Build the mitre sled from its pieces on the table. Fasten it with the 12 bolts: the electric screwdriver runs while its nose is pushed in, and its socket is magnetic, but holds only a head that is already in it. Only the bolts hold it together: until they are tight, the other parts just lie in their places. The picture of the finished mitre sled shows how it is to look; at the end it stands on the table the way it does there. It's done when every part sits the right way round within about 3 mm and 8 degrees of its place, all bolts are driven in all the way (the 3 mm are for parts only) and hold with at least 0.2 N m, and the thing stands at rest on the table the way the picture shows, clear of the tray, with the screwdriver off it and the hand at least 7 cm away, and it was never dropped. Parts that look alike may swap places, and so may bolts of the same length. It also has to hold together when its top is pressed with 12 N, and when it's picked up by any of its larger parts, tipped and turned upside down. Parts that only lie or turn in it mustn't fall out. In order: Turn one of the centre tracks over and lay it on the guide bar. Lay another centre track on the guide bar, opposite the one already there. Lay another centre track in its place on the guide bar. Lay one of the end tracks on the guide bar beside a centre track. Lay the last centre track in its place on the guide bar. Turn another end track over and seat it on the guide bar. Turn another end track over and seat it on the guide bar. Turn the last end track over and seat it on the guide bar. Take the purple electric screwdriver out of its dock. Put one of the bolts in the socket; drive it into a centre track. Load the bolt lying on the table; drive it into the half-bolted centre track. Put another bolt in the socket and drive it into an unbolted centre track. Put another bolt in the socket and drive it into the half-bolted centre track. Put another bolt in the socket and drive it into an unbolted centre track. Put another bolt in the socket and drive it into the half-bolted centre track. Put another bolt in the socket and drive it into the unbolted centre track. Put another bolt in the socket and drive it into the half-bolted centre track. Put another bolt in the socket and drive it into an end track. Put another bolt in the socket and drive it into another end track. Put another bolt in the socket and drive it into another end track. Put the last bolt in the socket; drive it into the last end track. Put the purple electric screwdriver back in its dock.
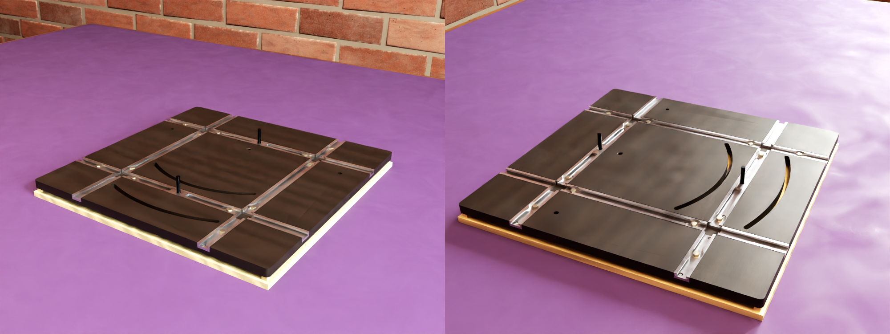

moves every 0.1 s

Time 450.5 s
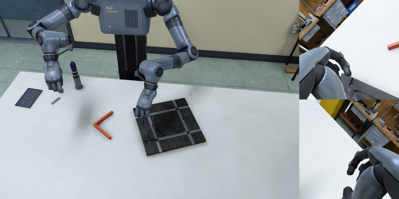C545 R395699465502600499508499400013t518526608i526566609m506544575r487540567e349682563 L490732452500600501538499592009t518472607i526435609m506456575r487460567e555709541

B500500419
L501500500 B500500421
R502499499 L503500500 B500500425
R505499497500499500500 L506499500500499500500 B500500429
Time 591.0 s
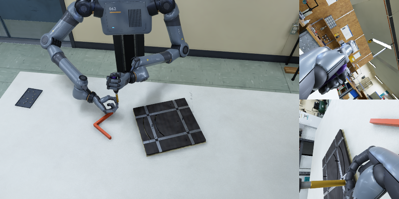C545 R461744481599493516517556419000t517540607i524551609m506544568r487541561e360702562 L446699483403478499496513599000t568405579i525452585m506460577r487459575e549724575

R501500502500516500500 L500500500
R503499502500517499500
R502498502500517499500 L500500500
R499499500500517500500 Lm500499496r500500497
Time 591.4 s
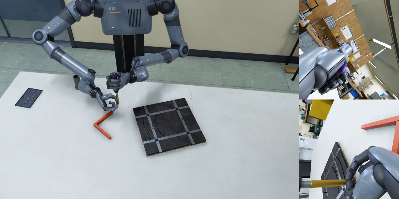C545 R462744481599492488494557418000t517540607i524551609m506544568r487541561e355685550 L446699483402478499496513599000t568405579i525452585m506460576r487459575e548725576

R498500500500517500500
R499500502500517500500
R500499503500517500500 L500499501i500501497
R501499502500516501500
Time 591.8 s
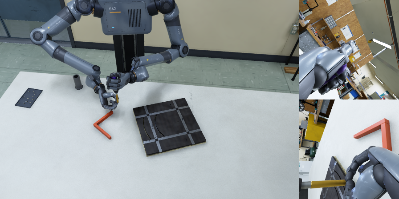C545 R461744481593492465475557421000t517540607i524551609m506544568r487541561e356686548 L446699483403478499496513599000t568405579i525453585m506460576r487459575e549725575

R502500501500515501500
R502500501500513500500
R501500501500510499500
R500499501500506500500
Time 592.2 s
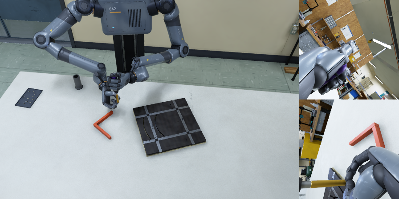C545 R461744480585493448460557428000t518540607i524551609m506544568r487541561e359691548 L446699482403478499496513599000t568405579i525453584m506460576r487459575e549725575

hold
R500500500
L500500500
hold
L500500501
hold
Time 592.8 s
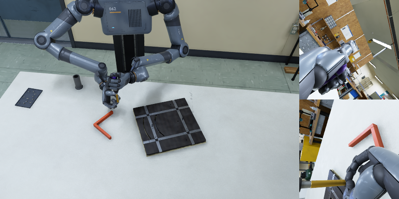C545 R461744481584493446459557429000t518540607i524551609m506544568r487541561e359691548 L446699483403478499496513599000t568405579i525453584m506460576r487459575e549725575

hold
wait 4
R500499500500499500500
R500499499500496500500
R499500499500492499500
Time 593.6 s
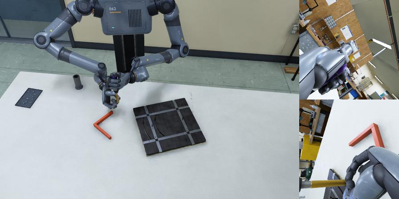C545 R461744480585493448461557428000t518540607i524551609m506544568r487541561e359690548 L446699483403478499496513599000t568405579i525453584m506460576r487459575e549725575

R499500499500488499500 L500500500
R499499499500485500500
R499499499500484500500
R499500498500484500500
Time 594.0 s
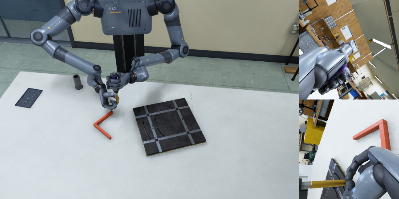C545 R461744481594493467477557421000t518540607i524551609m506544568r487541561e356686548 L446699482402478499496513599000t568405579i525453584m506460576r487459575e549725575

R500499499500484500500
R500499499499484500500 Lm500499496
R501499499499486500500
R506498501500487500500
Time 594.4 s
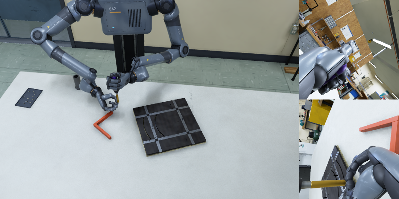C545 R462744481599492490496556418000t517540607i524551609m506544568r487541561e355688553 L446699482402478499496513599000t568405579i525453584m506460576r487459574e549725575

R503499499500488501500e512547543
R497500497500487501500t502502499 L500499501m500499496r500500497
R494501498500486501500t502503499i500495497r500500499
R498499498499484500500i500496498
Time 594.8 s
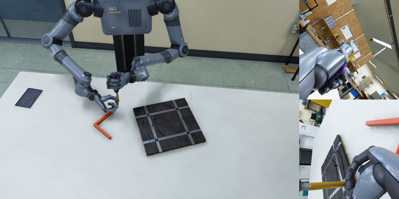C545 R461744481599493511513557419000t518540607i524551609m506544568r487541561e361705566 L446699483402478499496513599000t568405579i525453584m506461576r487460574e548725576

R500499497500483500500t501502499 L500500498500500501500
R501499498500483500500t501503499
R501499498500483500500
R500499499500483500500
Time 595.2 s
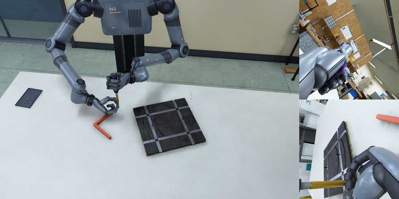C545 R461744481593493536533557425000t518540607i524551609m506544568r487541560e367708559 L446699482403477499496513599000t568405579i525453584m506461576r487460574e549725575

R500498499500484500500
R501499498499485500500
R501499498499485500500i499495497
R501499499500488500500
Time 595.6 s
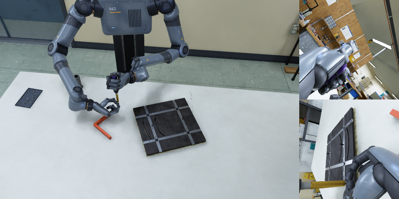C545 R461744481582493556550556434000t517540607i524551609m506544568r487541560e373708549 L446699482403478499496513599000t568405579i525453584m506461576r487460574e549725575

R501499499500491500500 L500499501
hold
hold
hold
hold
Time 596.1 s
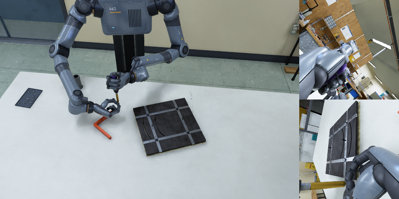C545 R461744481578493563555556438000t517540607i524550609m506544568r487541560e376707545 L446699483403477499496513599000t568405579i525453584m506461576r487460574e549725575

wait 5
L500499500
hold
R500500501i500496497
hold
L501500500
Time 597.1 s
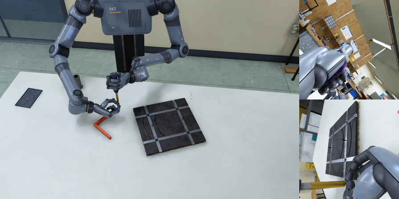C545 R461744482578493563555556438000t517540607i524550609m506544568r487541560e375707546 L446699482403477499496513599000t568405579i525453584m506461576r487460574e549725575

Lm500499496
L501500499
L501500500
hold
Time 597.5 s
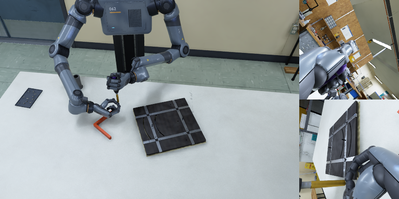C545 R461744482578493563555556438000t517540607i524550609m506544568r487541560e375707546 L446699482403477499496513599000t568405579i525453584m506461576r487460574e550724575

hold
L499499502
hold
L499500500
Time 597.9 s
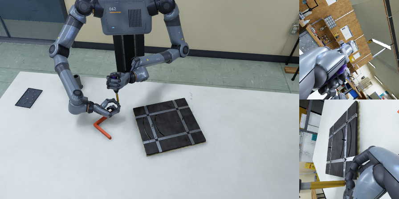C545 R461744482578493563555556438000t517540607i524550609m506544568r487541560e375707546 L446699483403477499496513599000t568405579i525453584m506461576r487460574e549724575

L499500498
L500500498
L502500499
hold
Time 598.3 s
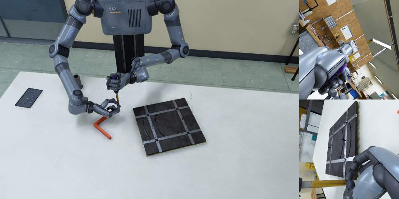C545 R461744482578493563555556438000t517540607i524551609m506544568r487541560e375707546 L446699482403477499496513599000t568405579i525453584m506461576r487460574e549724574

L502500501
L501500502
L500500502
L499500502
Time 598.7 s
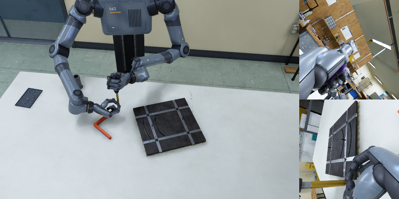C545 R461744482578493563555556438000t517540607i524550609m506544568r487541560e375707546 L447699482403477499496513599000t568405579i525453584m506461576r487460574e550724575

L499500501
L499500500
L500500499
hold
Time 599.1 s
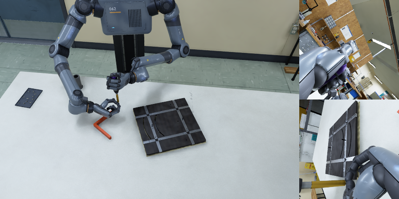C545 R461744482578493563555556438000t517540607i524551609m506544568r487541560e375707546 L446699482403477499496513599000t568405579i525453584m506461576r487460574e550724574

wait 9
L500499500
hold
hold
hold
hold
hold
L500500501
Rt501501500i500498499
